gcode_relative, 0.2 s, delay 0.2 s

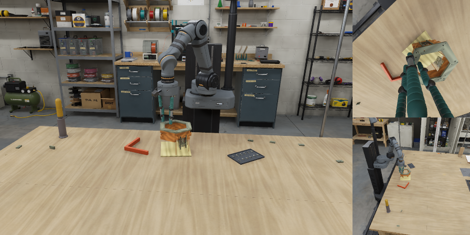R 420 -169 136, -3 0 -100, -14 99 0, 35. Base. Camera 1677 -6 595, -94 -9 -33, -10 100 0

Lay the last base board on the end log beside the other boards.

G91 G1 X1.0 Y1.1 Z0.9 A0.0 B0.0 C0.0 S29.5
